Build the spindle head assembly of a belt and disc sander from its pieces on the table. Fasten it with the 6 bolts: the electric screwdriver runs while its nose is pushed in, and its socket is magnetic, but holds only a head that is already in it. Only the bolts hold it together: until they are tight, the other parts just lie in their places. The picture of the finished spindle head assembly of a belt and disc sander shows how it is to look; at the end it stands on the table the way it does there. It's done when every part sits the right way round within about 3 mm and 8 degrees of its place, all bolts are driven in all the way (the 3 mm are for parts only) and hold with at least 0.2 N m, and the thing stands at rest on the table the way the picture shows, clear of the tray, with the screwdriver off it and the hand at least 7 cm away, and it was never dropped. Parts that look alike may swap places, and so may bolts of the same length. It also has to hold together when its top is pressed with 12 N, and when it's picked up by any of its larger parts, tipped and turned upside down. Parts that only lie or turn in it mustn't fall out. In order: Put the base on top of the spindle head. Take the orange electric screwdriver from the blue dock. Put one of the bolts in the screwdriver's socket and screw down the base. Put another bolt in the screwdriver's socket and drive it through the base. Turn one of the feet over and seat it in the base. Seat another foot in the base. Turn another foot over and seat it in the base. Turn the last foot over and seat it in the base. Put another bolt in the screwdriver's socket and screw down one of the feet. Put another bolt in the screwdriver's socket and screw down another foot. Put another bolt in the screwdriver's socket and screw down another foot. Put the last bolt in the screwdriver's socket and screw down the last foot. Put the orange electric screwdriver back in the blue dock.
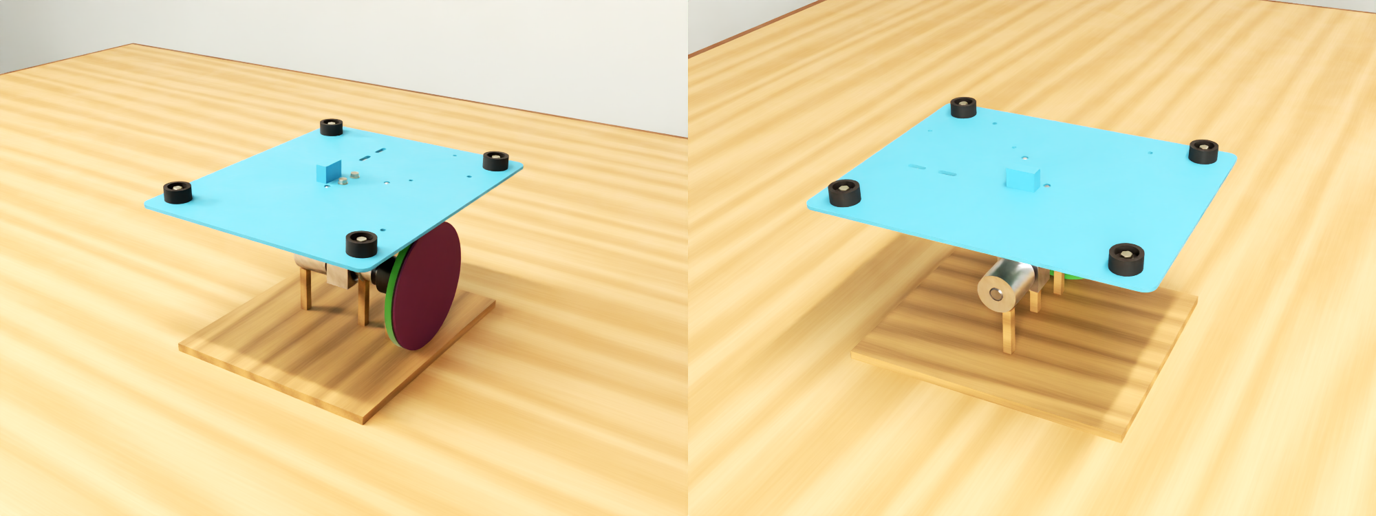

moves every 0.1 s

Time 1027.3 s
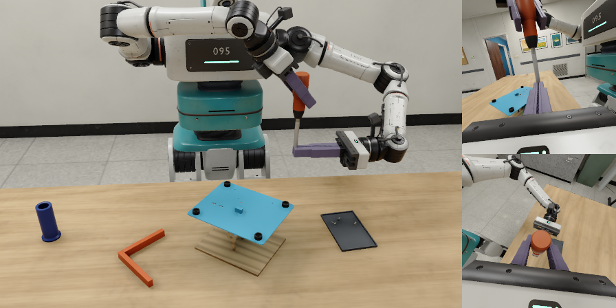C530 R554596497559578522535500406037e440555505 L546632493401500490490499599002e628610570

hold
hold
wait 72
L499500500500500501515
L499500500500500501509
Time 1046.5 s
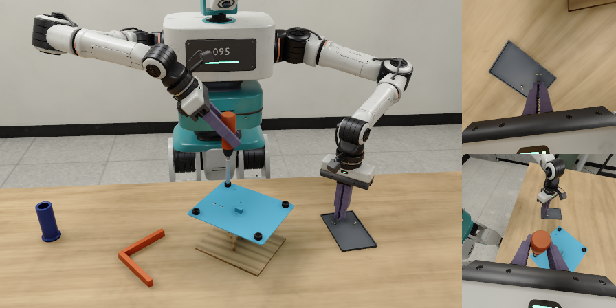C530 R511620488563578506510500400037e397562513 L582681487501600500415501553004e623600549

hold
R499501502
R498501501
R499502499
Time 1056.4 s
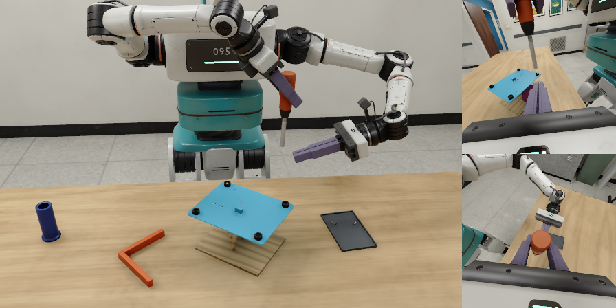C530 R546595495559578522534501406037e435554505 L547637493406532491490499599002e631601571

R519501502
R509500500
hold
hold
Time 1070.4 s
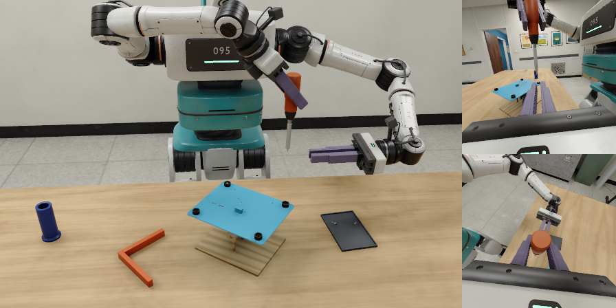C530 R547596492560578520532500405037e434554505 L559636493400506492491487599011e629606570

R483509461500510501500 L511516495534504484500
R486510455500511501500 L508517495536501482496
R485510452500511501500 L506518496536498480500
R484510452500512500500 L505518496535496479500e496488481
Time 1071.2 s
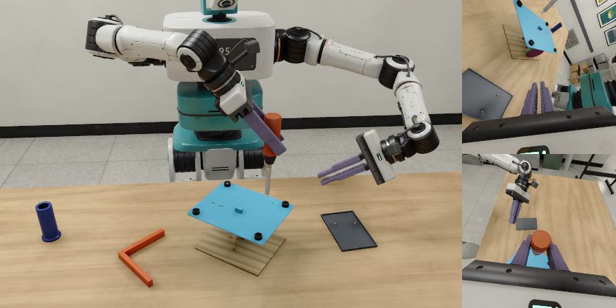C530 R533606451562578500498501400037e433562502 L566653490420558517451421538009e625599553

R487511457499512499500 L508518494528485474500
R488514465499509499500 L509516495526483473500
R492515477499506499500 L510515495524481472500
R496515488500504500500 L510515495521480472500e487485479
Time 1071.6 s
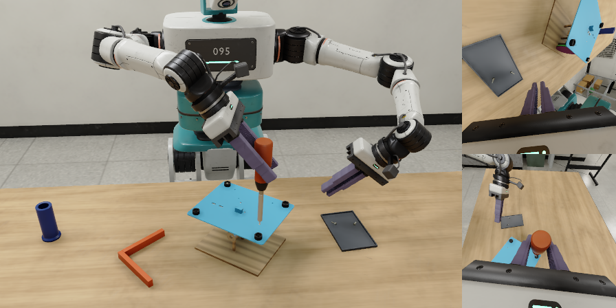C530 R529612435562578491485501401037e435567500 L570660488443577528419443491009e620594543

R498513496 L509516495519479471500
R499508500 L508514495516479472500
R499503500 L507512495512482476500
L506510496508485480500
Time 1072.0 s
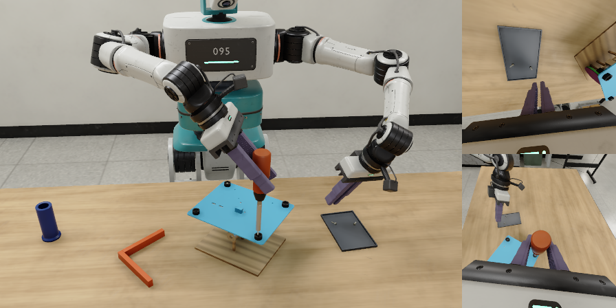C530 R528616434562578490483501401037e435569500 L574666486467588535412485455009e613589534

L504507497505489485500
L502504499503493491500
L501502500
hold
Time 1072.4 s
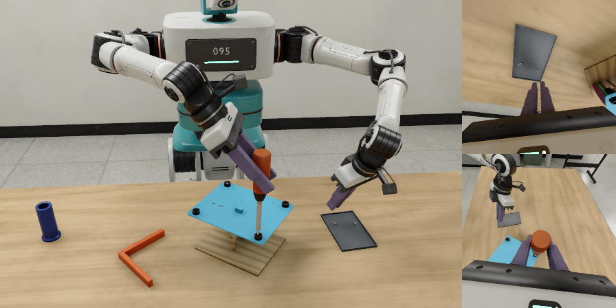C530 R528616434562578490483501401037e435569500 L575668486477590537417501444009e610588531

hold
hold
hold
hold
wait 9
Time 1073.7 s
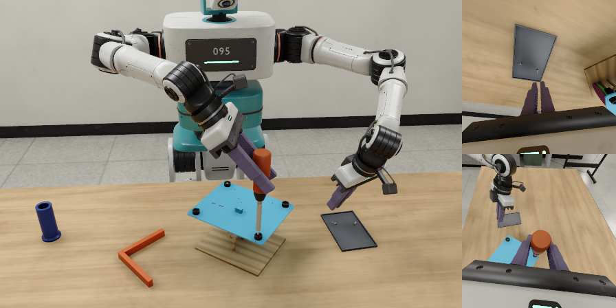C530 R528616434562578490483501401037e435569500 L575668486477590537417501445009e610588531

hold
hold
hold
hold
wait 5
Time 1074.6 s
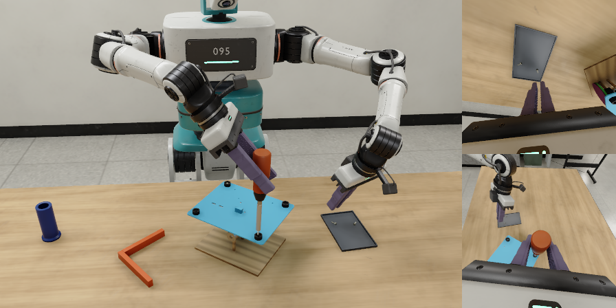C530 R528616434562578490483501401037e435569500 L575668486477590537417501445009e610588531

hold
hold
hold
hold
hold
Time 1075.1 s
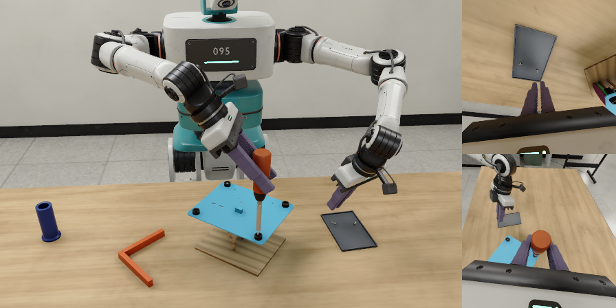C530 R528616434562578490483501401037e435569500 L575668486477590537417501445009e610588531

hold
hold
hold
hold
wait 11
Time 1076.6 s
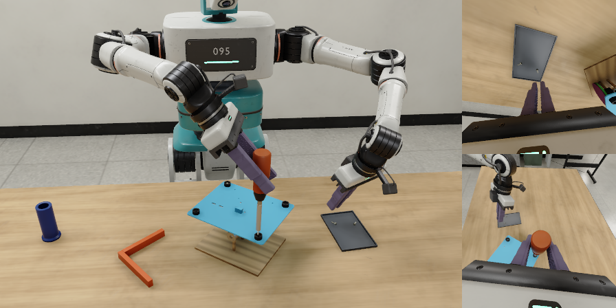C530 R528616434562578490483501401037e435569500 L575668486477590537417501445009e610588531

hold
hold
hold
hold
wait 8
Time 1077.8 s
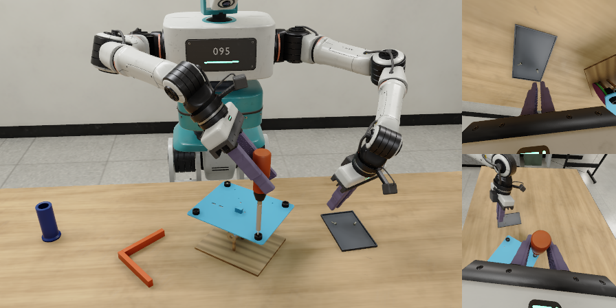C530 R528616434562578490483501401037e435569500 L575668486477590537417501445009e610588531

hold
hold
hold
hold
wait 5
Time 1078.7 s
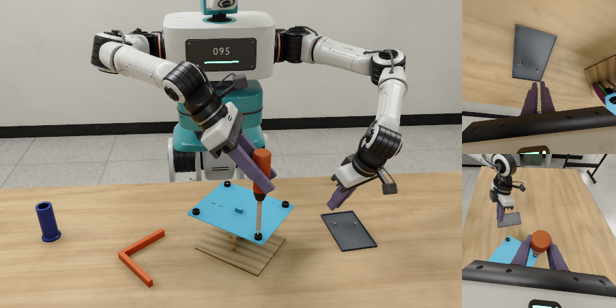C530 R528616434562578490483501401037e435569500 L575668486477590537417501445009e610588531

hold
hold
hold
hold
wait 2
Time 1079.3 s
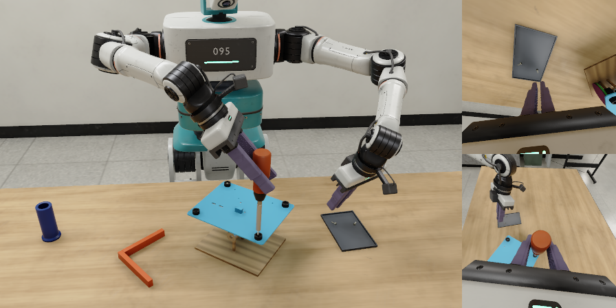C530 R528616434562578490483501401037e435569500 L575668486477590537417501445009e610588531

R501500500 L500502500500501500500
R502503500 L500507500500503500500
R502505500 L500514500500507500500
R500504500 L500520500500510500500
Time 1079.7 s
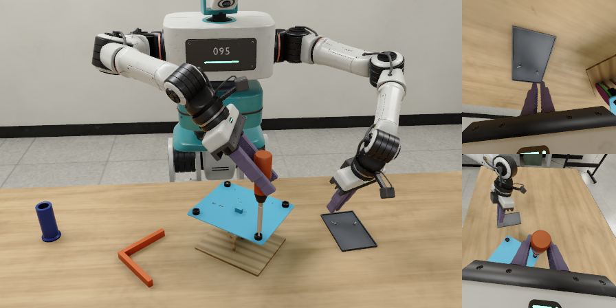C530 R529618434562578490483501401037e436570500 L575671485479590538414501449009e609590530

R500504501 L500520500500509499500
R500504502 L500516501500507500500
R500505502 L501512501500504500500
R499506502 L501509500500502500503
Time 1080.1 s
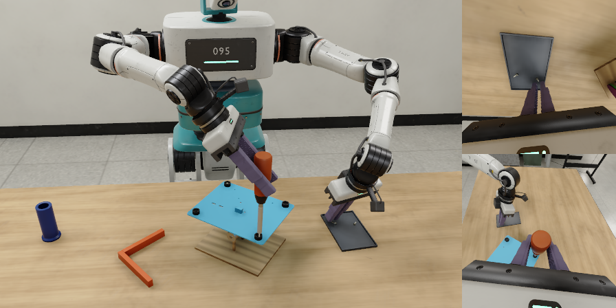C530 R529618434562578489483500401037e435570500 L575678486483590540409501459009e605594527

R498506501 L500505500499500500503
R497506500 L500502500499500500503
R498506499 L500500499497500499496
L500500498494500497500
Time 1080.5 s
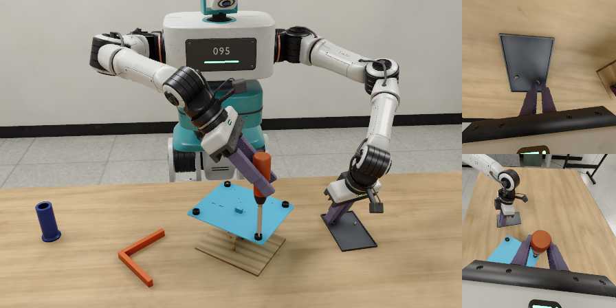C530 R528618434563577490483500401037e434571499 L575680486483590539409501460011e606594528

R500505499 L501501497489500495500
R501505500 L501502497485500494500
R501505501499500500500 L501503497484500493500
R500500502 L501503498485500493500
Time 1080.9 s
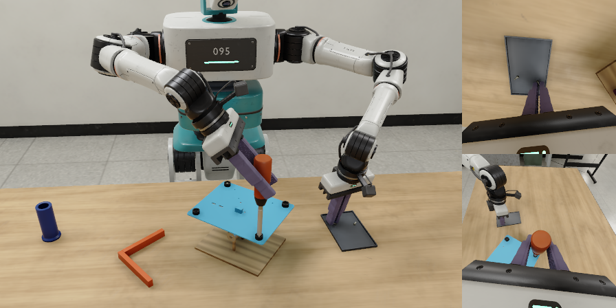C530 R529620434562578490483500401037e434571499 L576680485493598519409501459005e613589534

R498501502 L501503499487500495500
R497501500 L501503499489500496500e508493510
R497501499 L501502499493500497500
R498502498 L501502500498500499495
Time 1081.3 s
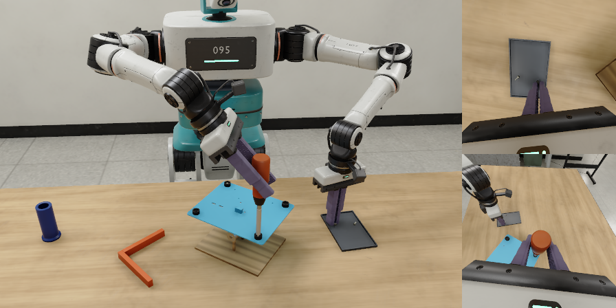C530 R528619435563577489483500401037e433570499 L576681484500600502409501459005e617587539

R500502497
hold
R502502499
R503501499
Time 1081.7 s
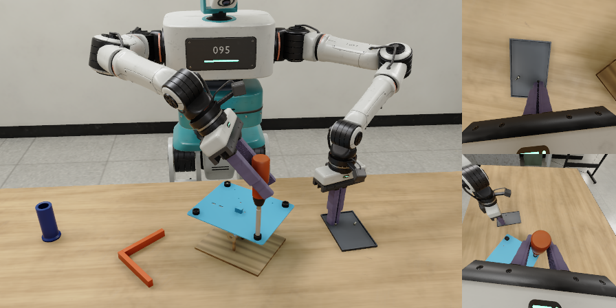C530 R528620434562577490483500401037e434570499 L576681484500600501409501459002e617587539

R503501500
R502501501
R501501501
R499501500
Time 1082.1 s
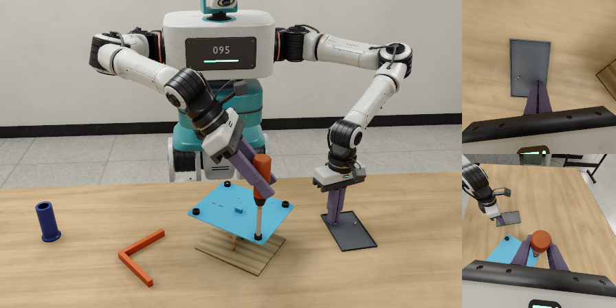C530 R528620435562578489483500401037e434570499 L576681484500600501409501459002e617587539

hold
R500501499
R501501499
hold
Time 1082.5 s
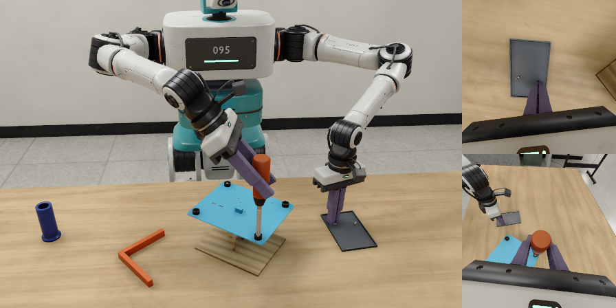C530 R528620435562577490483500401037e434570499 L576681484500600501409501459002e617587539

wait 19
L500501500
R501502500 L500496500
R501503500 L500490500
R501505500 L500482501500504502500
